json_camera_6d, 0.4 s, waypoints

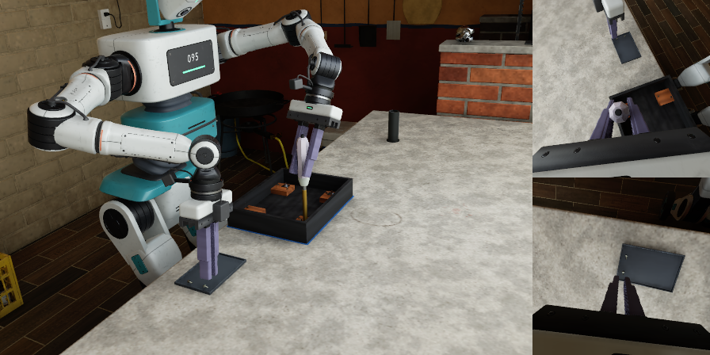R -122 198 1102, 0 96 27, 46 -23 86, 12. L 84 -17 1272, -24 97 5, -74 -21 63, 28. Base. Camera 637, -5 -93 -38
{"right": {"position": [-0.122, 0.198, 1.102], "rotation": [-0.889, -0.124, 0.441, 0.458, -0.235, 0.857], "gripper": 0.012}, "left": {"position": [0.084, -0.017, 1.272], "rotation": [-0.625, -0.115, -0.772, -0.744, -0.210, 0.634], "gripper": 0.028}, "base": [0.000, 0.000, 0.000]}

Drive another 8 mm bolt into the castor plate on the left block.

{"right": {"position": [-0.122, 0.198, 1.102], "rotation": [-0.889, -0.124, 0.441, 0.458, -0.235, 0.857], "gripper": 0.012}, "left": {"position": [0.084, -0.018, 1.272], "rotation": [-0.626, -0.119, -0.771, -0.743, -0.209, 0.636], "gripper": 0.000}, "base": [0.000, 0.000, 0.000]}
